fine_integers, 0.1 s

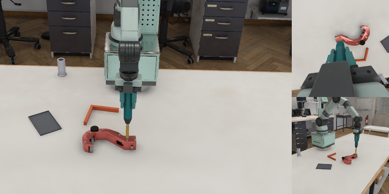R 501 -18 227, 0 1 -100, -7 -100 -1, 32. Camera 1730 -39 1091, -83 6 -56, 4 100 5
50090,-1802,22688,-31338,1072,-43,3210

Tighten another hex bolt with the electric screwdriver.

50128,-1711,22588,-31337,1073,-42,6
